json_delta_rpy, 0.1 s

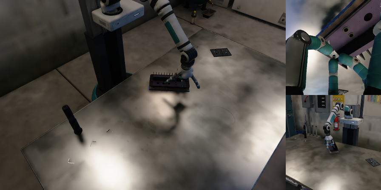R 700 23 87, -9 14 -99, -53 83 17, 18, tips 0 -16 132, 107 -35 135, 10 14 132, -11 14 132, -103 -34 137. Base. Camera 1128 -772 973, -46 46 -76, 71 70 -1

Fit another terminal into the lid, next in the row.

{"arm": {"position": {"x": -15.7, "y": 0.3, "z": 6.5}, "rotation": {"roll": -3.0, "pitch": -1.6, "yaw": 1.0}, "grip": 0.02}}
